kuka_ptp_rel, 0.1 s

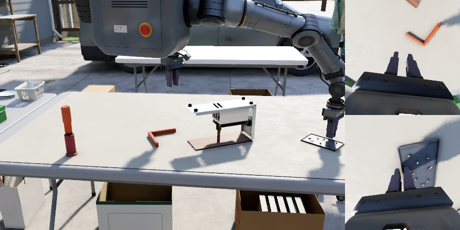R joints 67 63 -117 47 -45 22 20, 389 -682 29, 0 0 -100, -91 41 0, 12. L joints 103 3 -113 126 -64 -2 -90, 267 4 225, 0 0 -100, -87 50 0, 24. Torso joints 486. Base. Camera -1110 -580 642, 86 37 -36, 39 -92 -2

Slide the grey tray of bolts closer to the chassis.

R: PTP_REL {A1 -0.38, A2 -0.29, A3 0.04, A4 -0.42, A5 0.26, A6 0.19, A7 0.08}
R: GRIP(22.3)
